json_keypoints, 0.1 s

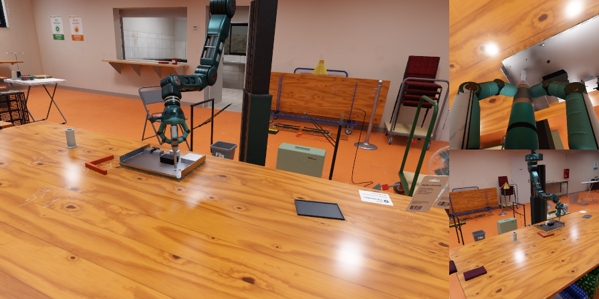R 293 406 128, -3 0 -100, 10 -100 -1, 24, tips 0 -21 135, 16 9 134, -18 11 134. Base. Camera 231 1474 494, -12 -93 -34, -99 11 5
{"arm": {"points": [297.3, 405.2, 247.6, 291.2, 427.6, 127.8, 295.5, 383.5, 127.5], "thumb": [0.0, -21.4, 134.9], "index": [16.1, 9.3, 134.2], "middle": [-18.5, 10.7, 134.2]}, "base": [0.0, 0.0, 0.000]}

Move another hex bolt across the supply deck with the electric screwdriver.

{"arm": {"points": [297.9, 405.3, 244.8, 293.0, 420.6, 125.0, 295.8, 391.7, 124.7], "thumb": [0.0, -10.8, 127.8], "index": [4.1, 7.3, 129.1], "middle": [1.5, -0.3, 115.2]}, "base": [0.2, 0.0, 0.000]}
